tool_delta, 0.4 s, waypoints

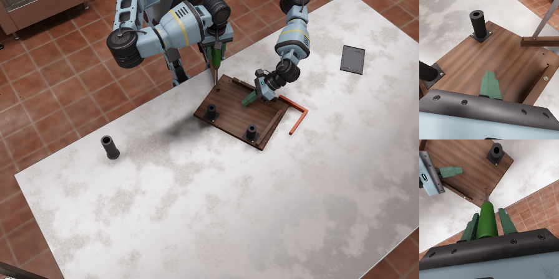R 29 993 904, 0 100 0, -96 1 -29, 41. L 151 1169 815, -71 66 -23, -5 27 96, 0. Base. Camera 1961, 1 88 48, 100 -1 0

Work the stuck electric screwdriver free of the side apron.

R506506500499500466499 L488507511498497499501
